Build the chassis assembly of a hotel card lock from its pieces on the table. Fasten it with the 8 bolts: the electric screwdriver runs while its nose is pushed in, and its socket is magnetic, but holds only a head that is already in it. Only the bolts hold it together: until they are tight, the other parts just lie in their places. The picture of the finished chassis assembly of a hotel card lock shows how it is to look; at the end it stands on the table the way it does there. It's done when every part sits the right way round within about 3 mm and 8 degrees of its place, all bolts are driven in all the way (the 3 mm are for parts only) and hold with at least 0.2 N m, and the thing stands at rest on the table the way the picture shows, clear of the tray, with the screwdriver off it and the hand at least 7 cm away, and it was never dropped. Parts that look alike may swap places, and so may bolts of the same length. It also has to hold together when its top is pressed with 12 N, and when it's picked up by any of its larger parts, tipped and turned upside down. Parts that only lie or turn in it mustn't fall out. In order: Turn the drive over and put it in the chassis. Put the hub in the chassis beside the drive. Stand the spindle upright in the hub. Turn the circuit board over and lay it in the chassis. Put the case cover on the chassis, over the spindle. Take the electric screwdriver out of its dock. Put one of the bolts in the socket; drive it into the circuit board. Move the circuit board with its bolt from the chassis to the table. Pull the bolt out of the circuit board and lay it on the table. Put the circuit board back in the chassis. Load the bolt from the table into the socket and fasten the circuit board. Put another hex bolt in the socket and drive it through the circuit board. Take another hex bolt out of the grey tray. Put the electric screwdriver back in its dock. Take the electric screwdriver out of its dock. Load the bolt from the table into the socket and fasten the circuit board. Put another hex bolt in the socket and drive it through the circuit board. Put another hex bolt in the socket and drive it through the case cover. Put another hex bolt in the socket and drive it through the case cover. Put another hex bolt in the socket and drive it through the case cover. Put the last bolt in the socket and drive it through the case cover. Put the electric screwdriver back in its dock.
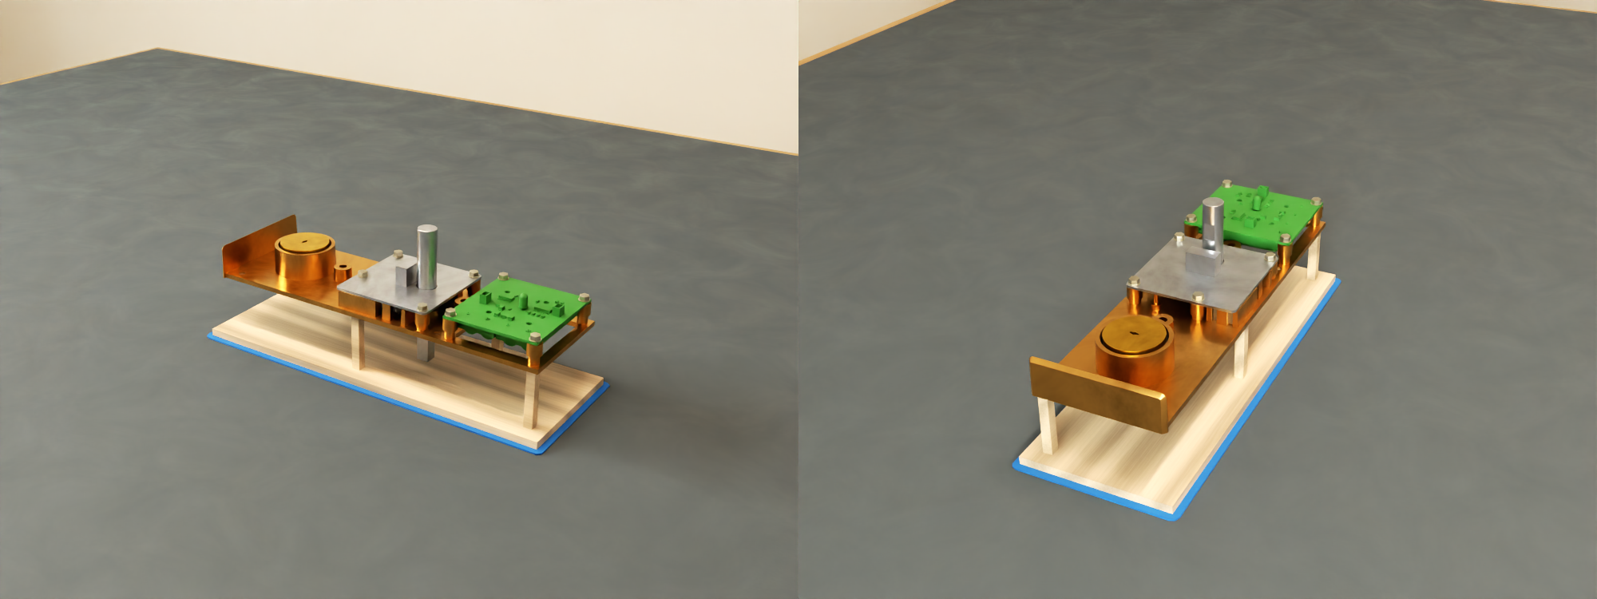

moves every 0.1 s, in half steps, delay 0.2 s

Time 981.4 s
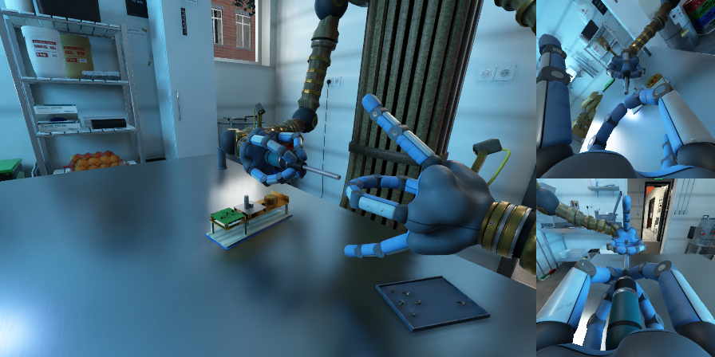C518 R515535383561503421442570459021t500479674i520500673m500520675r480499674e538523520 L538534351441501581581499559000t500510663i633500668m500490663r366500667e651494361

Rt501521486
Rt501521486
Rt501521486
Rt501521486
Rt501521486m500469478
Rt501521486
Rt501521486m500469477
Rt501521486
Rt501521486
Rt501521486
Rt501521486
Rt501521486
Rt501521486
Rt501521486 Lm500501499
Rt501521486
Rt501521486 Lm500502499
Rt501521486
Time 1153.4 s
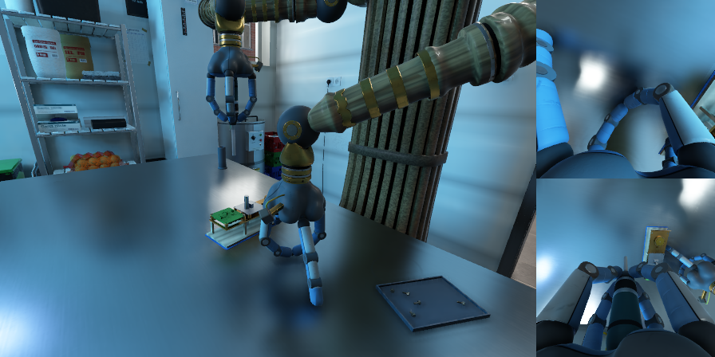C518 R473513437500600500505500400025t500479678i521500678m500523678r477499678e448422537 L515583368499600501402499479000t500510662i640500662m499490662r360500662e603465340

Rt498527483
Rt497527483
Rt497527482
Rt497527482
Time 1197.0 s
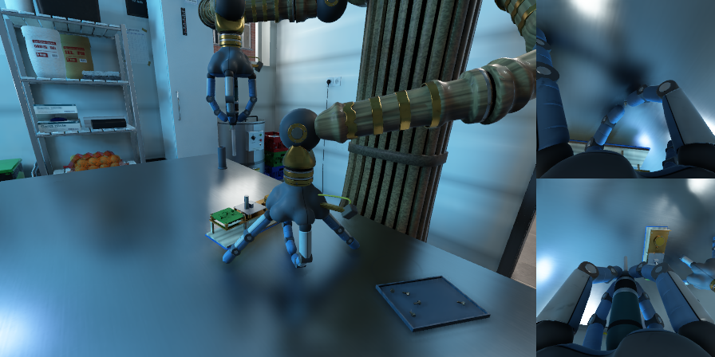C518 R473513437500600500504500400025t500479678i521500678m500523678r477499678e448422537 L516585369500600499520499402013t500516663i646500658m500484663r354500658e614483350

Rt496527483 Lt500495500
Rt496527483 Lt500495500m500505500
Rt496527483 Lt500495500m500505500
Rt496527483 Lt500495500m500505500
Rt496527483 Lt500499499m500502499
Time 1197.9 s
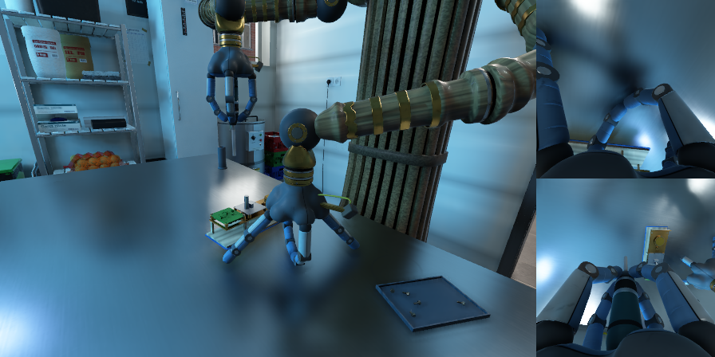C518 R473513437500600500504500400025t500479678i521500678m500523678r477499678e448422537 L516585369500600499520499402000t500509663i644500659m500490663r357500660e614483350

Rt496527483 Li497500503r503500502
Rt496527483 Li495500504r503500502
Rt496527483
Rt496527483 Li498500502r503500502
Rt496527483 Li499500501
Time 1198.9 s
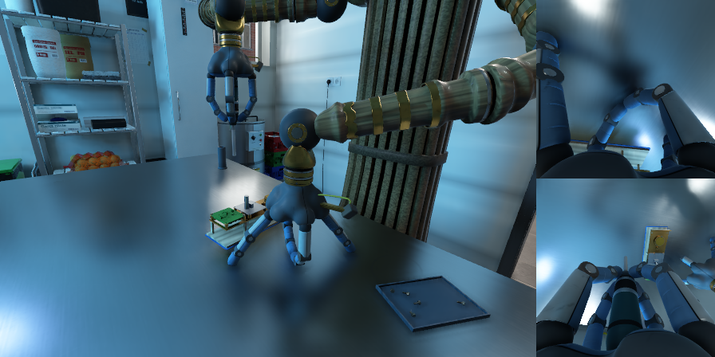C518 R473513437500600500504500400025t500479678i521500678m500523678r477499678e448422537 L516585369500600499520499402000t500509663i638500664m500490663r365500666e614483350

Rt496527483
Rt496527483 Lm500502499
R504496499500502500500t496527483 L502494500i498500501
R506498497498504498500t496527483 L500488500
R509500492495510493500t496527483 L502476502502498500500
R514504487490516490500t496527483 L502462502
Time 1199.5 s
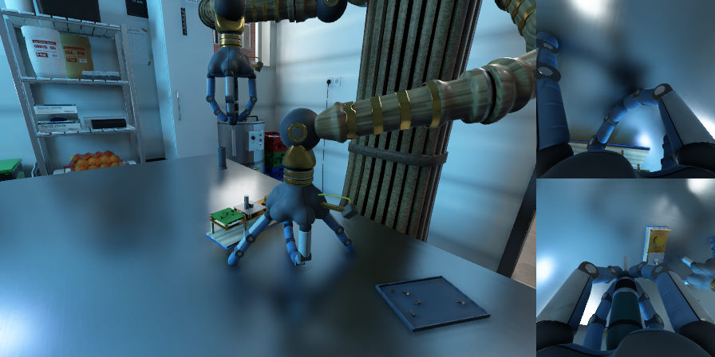C518 R474513437500600500503500400025t500479678i521500678m500523678r477499678e448422537 L516584369500600499520499402000t500509663i634500666m500490663r365500666e614483350

R519506482487520486500t496527483 L504450499502496502500
R522508475483524485500t496527483 L506440497507490503500
R523508473482528483500t496527483e509548523 L509436494511484506500
R524508475482528481500t496527483 L512436489516478509500
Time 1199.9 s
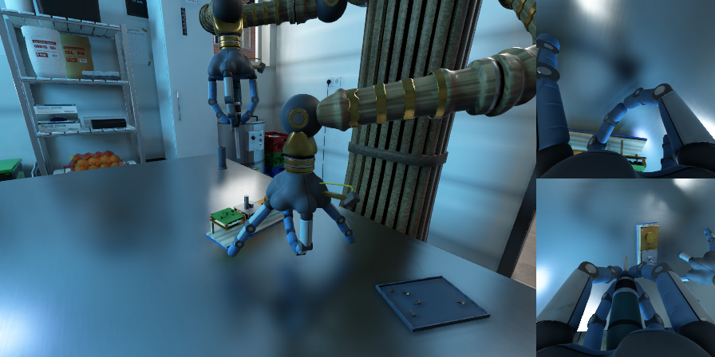C518 R477515433508599492490493401025t500479678i521500678m500523678r477499678e449430541 L516575369499600501523501403000t500509663i634500667m500490663r365500666e617481347

R523508473484526479500t496527483 L514438489520474508500e546498495
R525508473484526479500t496527483 L515440491522472510500
R525510473485528476500t496527483m500460470 L513448491522472510500
R524510475485526476500t496527483 L515460491524470508500
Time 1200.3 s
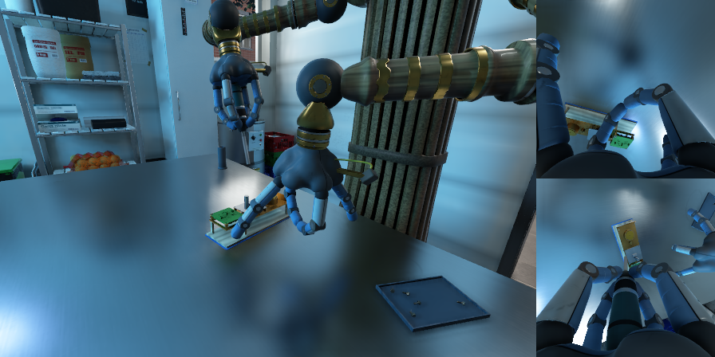C518 R482517426520595477467484407025t500479678i521500678m500523678r477499678e452442546 L518561367491599512539514409000t500509663i634500666m500490663r365500666e629481346

R521510473485526476500t496527482r541500469 L517470491525470505500
R521510473487526474500t496527482e525556515 L515484491525472505500
R523510473489524474500t496527483 L515492491525474505500
R523510473489522474500t496527483 L515496491525474505500
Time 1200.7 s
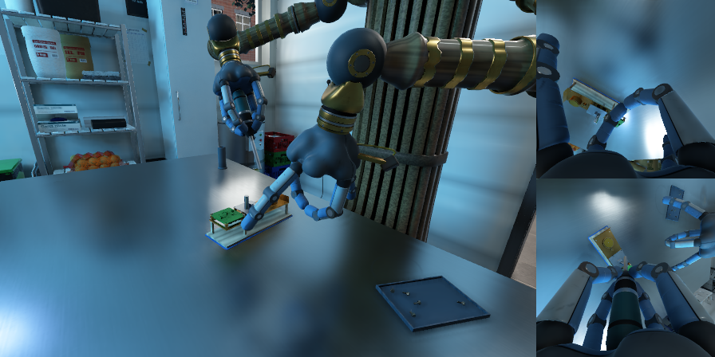C518 R487520419530587462446483418025t500479678i521500678m500523678r477499678e457455551 L521553365482595526557532424000t500509663i634500666m500490663r365500666e639485350

R523510473488522472500t496527483 L517498491525474505500
R523510473490522471500t496527483 L517498491527474503500
R521512473490522471500t496527483 L515498491529474501500
R523510473490520469500t496527483e535558501 L515500491529476501500
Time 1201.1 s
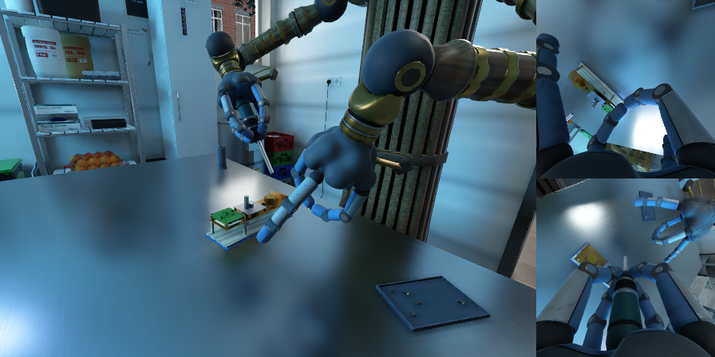C518 R492523412540576449430490430025t500479678i521500678m500523678r477499678e464469553 L523552363471587540569548445000t500509663i634500666m500490663r365500666e647491357

R524510475492518469500t496527483 L515500491529476501500e512518518
R524510475493518467500t496527483 L515498491530478498500
R523510473493518467500t496527483 L515496493530478498500
R523512473493516467500t496527483 L515494491530478498500
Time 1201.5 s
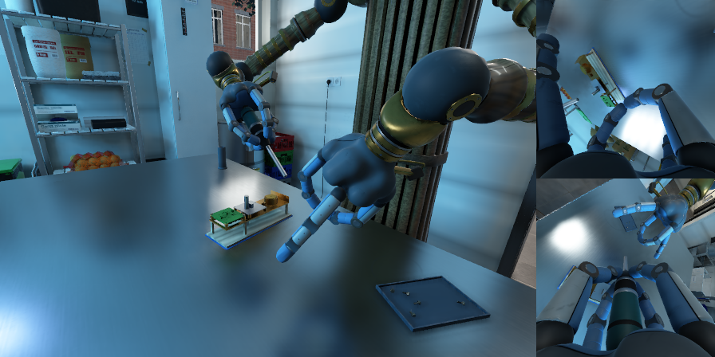C518 R498525406549562438419505441025t500479678i521500678m500523678r477499678e473481553 L526551361463577552577557471000t500509663i634500666m500490663r365500666e650496362

R523512473493514467500t496527483r541499470 L515492491532480496500
R523512473495514466500t496527483 L515490491532482496500
R525514473495512466500t496527483 L515488491532482496500
R525514473495512464500t496527483 L513486493534482495500
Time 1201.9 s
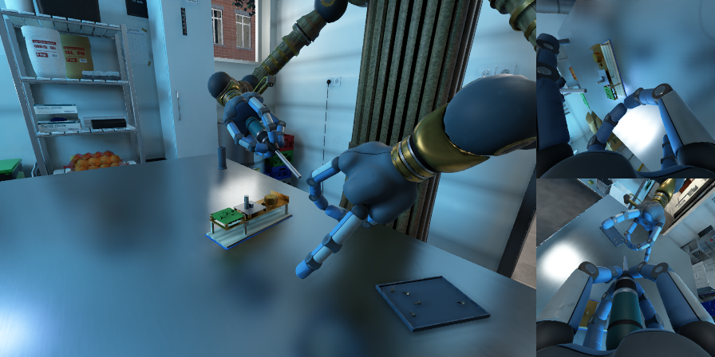C518 R503528399555545430417524450025t500479678i521500678m500523678r477499678e484494551 L528550359455564562581559498000t500509663i634500666m500490663r365500666e651499366

R525512473495510464500t496527483 L513486493533484493500
R524512475495508464500t496527483e545538471 L513484493533486493500
R526512475497506464500t496527483 L513482493533488493500
R523512473497506464500t496527483 L513482493533488492500
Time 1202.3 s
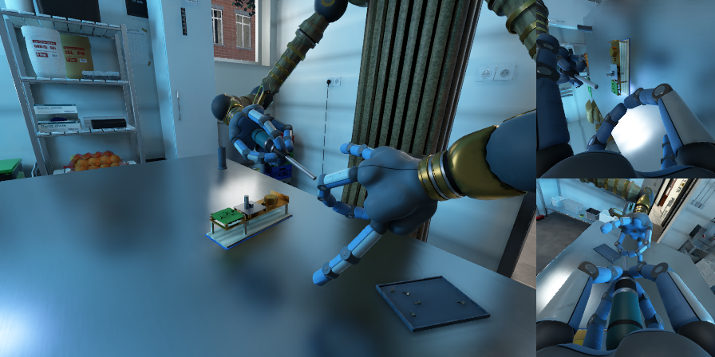C518 R508530392559526424423545455025t500479678i521500678m500523678r477499678e495504545 L531546357449549570582552523000t500509663i634500666m500490663r365500666e651501369

R521512473497506466500t496527483 L513482493535490491500e491498494
R522510477498504470500t496527483 L513482493535490493500
R517506484497504476500t496527483 L513480491535492493500
R510504490499502484500t496527483 L513480493535492491500
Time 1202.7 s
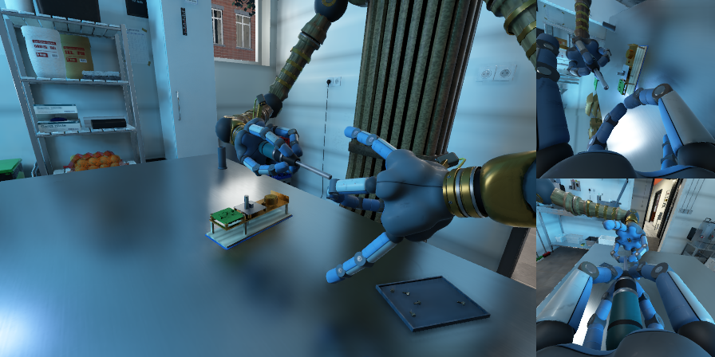C518 R513533385561508421436564457025t500479678i521500678m500523678r477499678e505511538 L534542355445533577582538542000t500509663i634500666m500490663r365500666e650502369

R505502495500502492500t496527483 L513480495537494491500
Rt496527483 L511480496537496491500
Rt496527483 L509482496533496492500e486494491
R501496504500500500500t496527483 L509484496529498492500
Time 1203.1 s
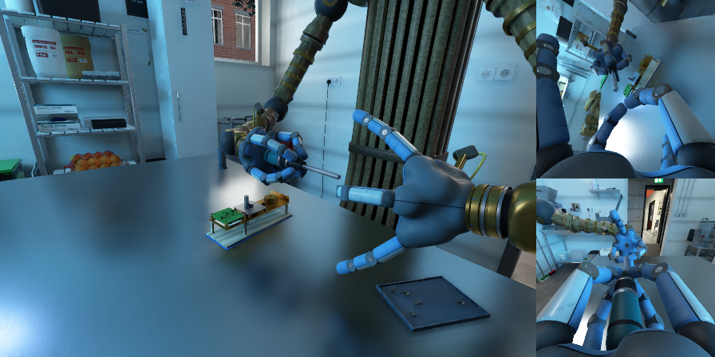C518 R515534383561501420443570457025t500479678i521500678m500523678r477499678e509513535 L536537352442515580581519555000t500509663i634500666m500490663r365500666e648502369

Rt496527483 L509486496523498493500
Rt496527483 L506490501518498497500
Rt496527483 L504492501510498498500
Rt496527483
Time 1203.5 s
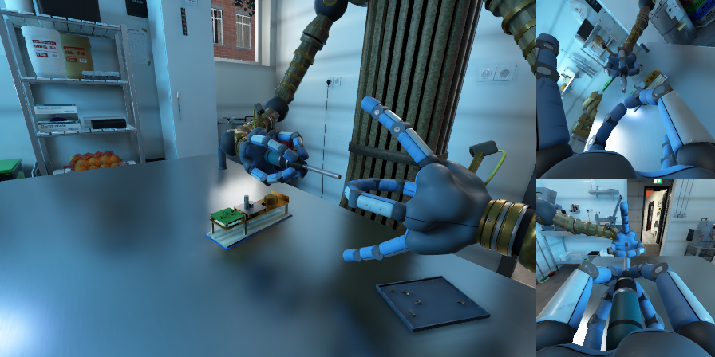C518 R515534383560501420443570457025t500479678i521500678m500523678r477499678e509513535 L538534351441502581581502559000t500509663i634500666m500490663r365500666e647502369

Rt496527483
Rt496527483
Rt496527483
Rt496527483
Rt496527483
Rt496527483
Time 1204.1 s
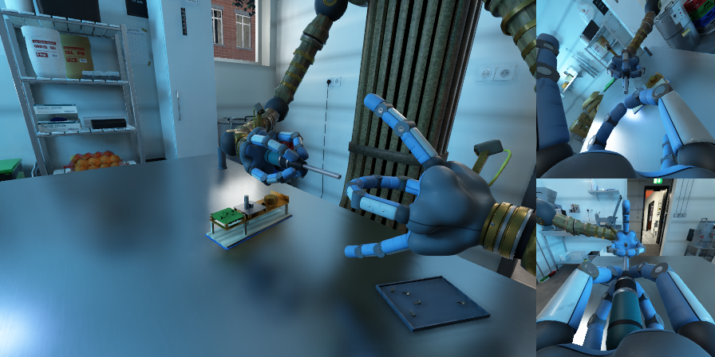C518 R515534383561501420443570457025t500479678i521500678m500523678r477499678e509513535 L538534351441500581581500559000t500509663i634500666m500490663r365500666e647502369

Rt496527483
Rt496527483
Rt496527483
Rt496527483
Rt496527483
Rt496527483
Rt496527483
Rt496527483m499460470
Rt496527483
Rt496527483
Rt496527483
Rt496527483
Rt496527483
Rt496527483
Rt496527483r541500470
Rt496527483
Rt496527483
Rt496527483
Rt496527483
Rt496527483
Rt496527483
Rt496527483
Rt496527483
Rt496527483
Rt496527483
Rt496527483
Rt496527483
Rt496527483
Rt496527483
Rt496527483m500460470
Rt496527483
Rt496527482
Rt496527482r541499469
Rt496527482
Rt496527482
Rt496527483r541499470
Rt496527483
Rt496527482
Rt496527482
Rt496527482
Rt496527482
Rt496527482
Rt496527482
Rt496527482
Rt496527482
Rt496527482
Rt496527482
Rt496527482
Rt496527482
Rt496527482
Rt496527482
Rt496527482 Lm500502498
Rt496527482 L496498511t500496496m500507495
Rt496527482 L488498521t500492493i496500503m500512490r505500503
Rt496527482 L483498528t500490491i493500505m500516487r508500505
Rt496527482 L481498530i492500505r508500505
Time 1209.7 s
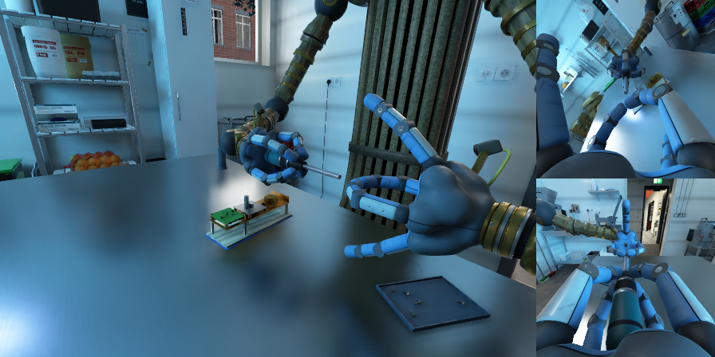C518 R515534383561501420443570457025t500479678i521500678m500523678r477499678e509513535 L538534352441500581581500559000t500509662i634500667m500490663r366500667e647503371

Rt496527482 L485498527t500490492i492500505r508500505
Rt496527482 L490498520i492500505r509500505
Rt496527482 L492498514i492500504r508500504
Rt496527482 L492498514r506500503e497498494
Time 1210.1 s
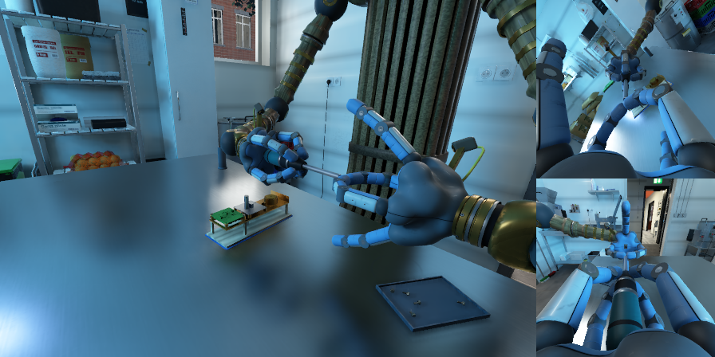C518 R515534383561501420443570457025t500479678i521500678m500523678r477499678e509513535 L534534357441500581581500559000t500509662i625500673m500490662r375500673e646505374

Rt496527482 L491498516r504500502
Rt496527483 L491498518i497500501r503500501
Rt496527483 L491498516r502500501
Rt496527483 L491498516
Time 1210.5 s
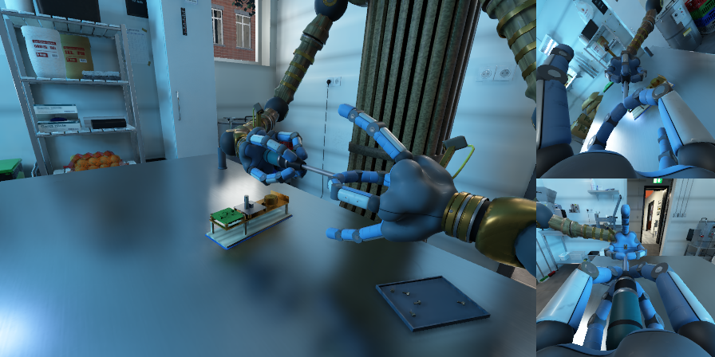C518 R514534383560501420443570458025t500479678i521500678m500523678r477499678e509513536 L532534359441500580580500559000t500509662i618500676m500490662r383500676e646506374

Rt496527482i465500474
Rt496527482 L498498509m502516488
Rt496527483 L503498504
Rt496527482r541499469 L506496499t500493495m505512491
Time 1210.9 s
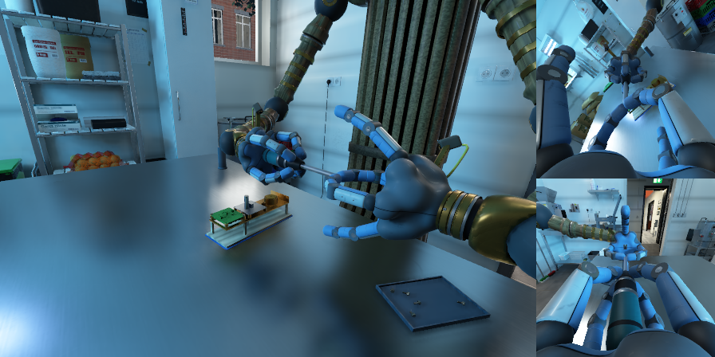C518 R514534383560501420443570457025t500479678i521500678m500523678r477499678e509513536 L532534360440500580580500560000t500507660i616500677m497492660r384500677e646506374

Rt496527482 L504496499
Rt496527483r541499470
Rt496527483 Lm505512491
Rt496527482
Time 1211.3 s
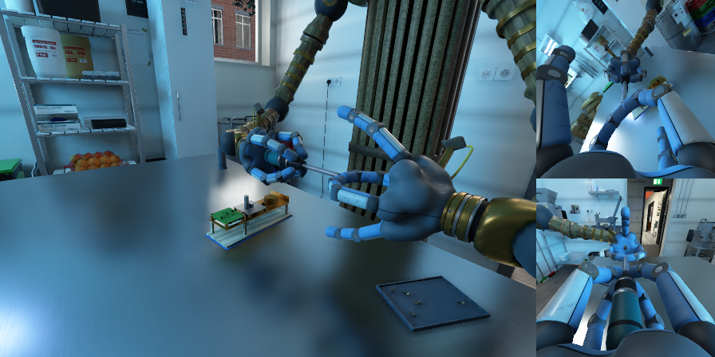C518 R515534383560500420443570457025t500479678i521500678m501523678r477499678e509513535 L533534359441500580580500559000t500507660i616500677m497493660r384500677e646505374

Rt496527482r541499469
Rt496527482
Rt496527483 Lm506512491
Rt496527483r541499470
Rt496527483
Rt496527482m499460469r541499469
Rt496527482 Lt499492494
Rt496527483 Lt499492494
Rt496527483r541499470 Lt499492494
Rt496527483 Lt499492494m506512490
Rt496527483 Lt499492494
Rt496527483 Lt499492494
Rt496527483 Lt499492494
Rt496527483 Lt499492494m507512490
Rt496527483 Lt499492494
Rt496527483m498460470 Lt499492494
Rt496527483 Lt499492494
Rt496527483 Lt499492494
Rt496527483 Lt499492494
Rt496527483 Lt498492494
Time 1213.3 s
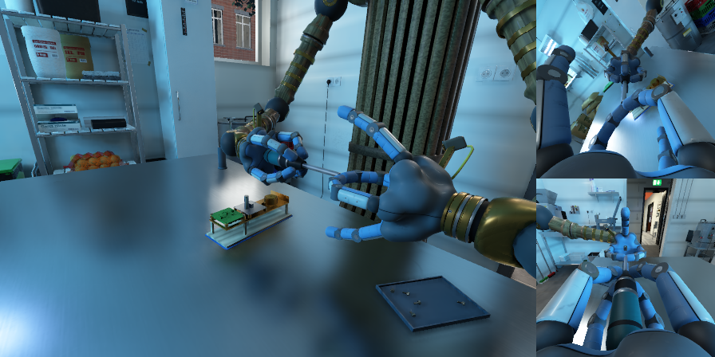C518 R515534383560499420443570457025t500479678i521500678m500523678r477499678e509513535 L533534359441500581581500559000t500507661i616500677m499493661r384500677e646505374

Rt496527483 Lt498492494
Rt496527483 Lt498492494m507512490
Rt496527483 Lt498492494
Rt496527483 Lt498492494
Rt496527483 Lt498492494m508512490
Rt496527483 Lt498492494
Rt496527483 Lt498492494
Rt496527483 Lt498492494
Rt496527483 Lt498492494
Rt496527483 Lt498492494
Rt496527483 Lt498492494
Rt496527483 Lt498492494
Rt496527483 Lt498492494
Rt496527483 Lt498492494
Rt496527483 Lt499495497m503508495
Rt496527483 Lt500499499m501502499
Rt496527482 Lt500501500m500499500
Rt496527482 Lt500502500m500498500
Rt496527482 Lt500503500m500497500
Rt496527482r540499470 Lt500503501m501496501
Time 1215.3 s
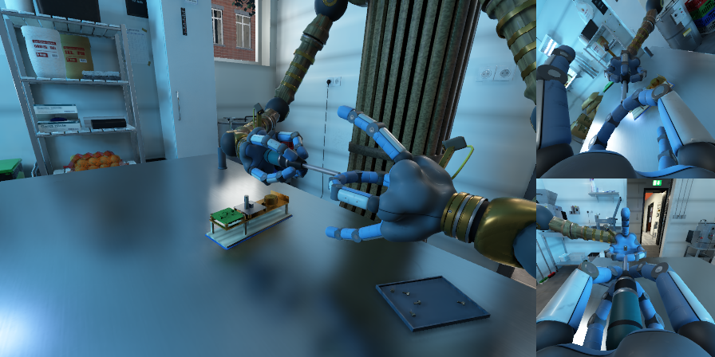C518 R515534383560499420443570457025t500479678i521500678m500523678r477499678e510513535 L533534359441500581581500559000t500507660i616500677m498493660r384500677e646505374

Rt496527482 Lt500508502i510500495m501492502r490500495
Rt496527482 Lt500510503i520500489m502490503r483500491
Rt496527482 Lt500511504i520500488m502489504r480500488
Rt496527482r540499471 Lt500504502i518500488m502491504r484500489
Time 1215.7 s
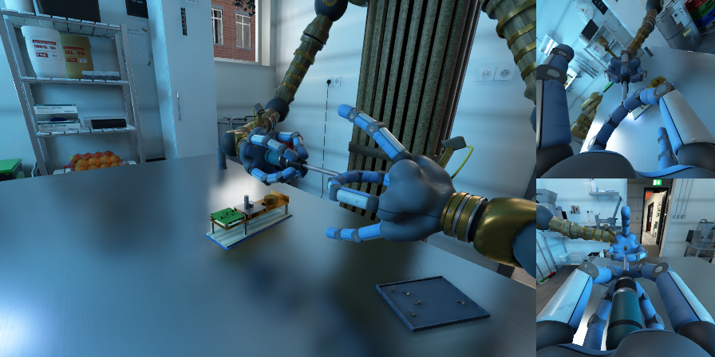C518 R515534383560500420443570457025t500479678i521500678m500523678r477499678e509513535 L533534359441500581581500559007t500514661i626500672m499488660r375500673e646506374

Rt496527482 L502498502t500499500i512500491m500498501r487500490
Rt496527482 L506498497t500498500m500502500r491500493
Rt496527483 L511498492i503500497r494500495
R497496505t496527483 L515498485
